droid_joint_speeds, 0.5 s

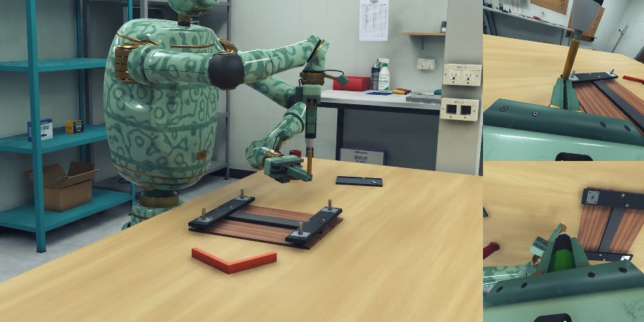R joints 99 16 -80 85 130 -123 92, 521 -42 224, 0 0 -100, 34 -94 0, 30. L joints 73 17 -116 105 -9 -88 -42, 511 -37 86, 89 -43 -13, -43 -90 0, 4. Torso joints 274. Base. Camera 1163 -1779 502, -43 88 -20, 90 44 2

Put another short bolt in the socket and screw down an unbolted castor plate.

[0.03, 0.00, 0.00, 0.00, 0.04, -0.01, 0.01, 1.00, 0.00, 0.00, 0.00, 0.00, 0.00, 0.00, 0.00, 0.98, 0.000, 0.000, 0.000, 0.000]
